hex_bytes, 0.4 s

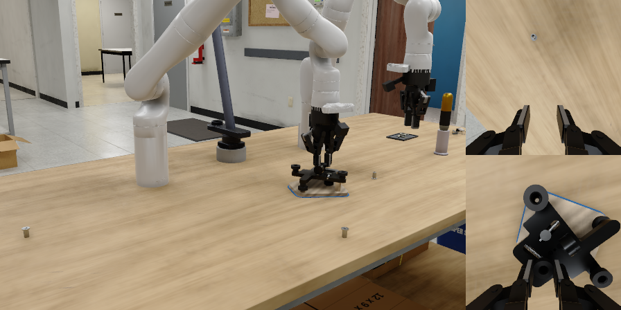R 250 350 1262, 0 100 0, -92 0 -39, 25. L 526 258 1362, 0 100 0, -13 0 99, 36. Camera 1189, 0 26 97, 100 0 0

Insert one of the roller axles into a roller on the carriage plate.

8008027FB800800800938801800807800800800944
